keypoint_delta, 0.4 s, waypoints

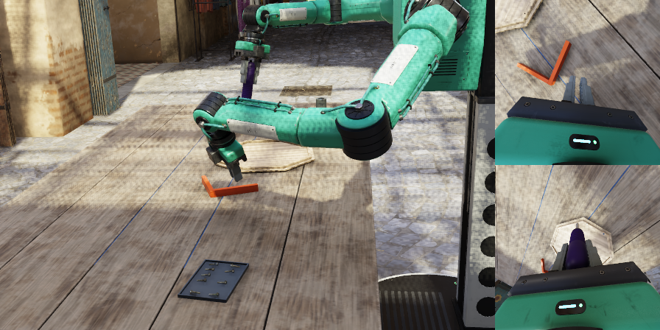R -14 369 2046, -17 97 -16, 79 24 56, 33. L -55 504 1485, 19 88 43, 49 29 -82, 10. Base. Camera 589, -2 31 95, 100 5 0

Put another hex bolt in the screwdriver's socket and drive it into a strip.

R501504502506503505490498493 L492498417483513467493511482 B500500500
